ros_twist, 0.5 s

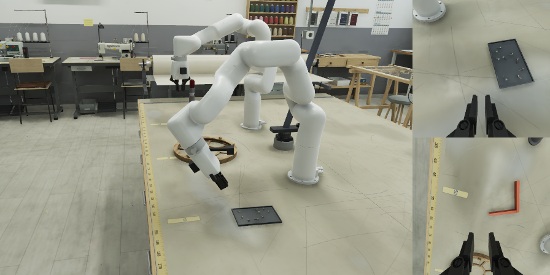R 469 -431 231, 0 0 -100, -97 -25 0, 24. L 449 455 86, -56 13 -82, 23 97 -1, 12. Camera 728 1462 645, -20 -91 -35, -98 21 2

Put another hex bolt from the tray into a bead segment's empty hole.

right_twist: {linear: {x: 0.000, y: 0.000, z: 0.000}, angular: {x: 0.00, y: 0.00, z: 0.00}}
right_gripper: {position: 0.024}
left_twist: {linear: {x: -0.059, y: 0.132, z: -0.037}, angular: {x: 0.03, y: 0.54, z: 0.80}}
left_gripper: {position: 0.012}
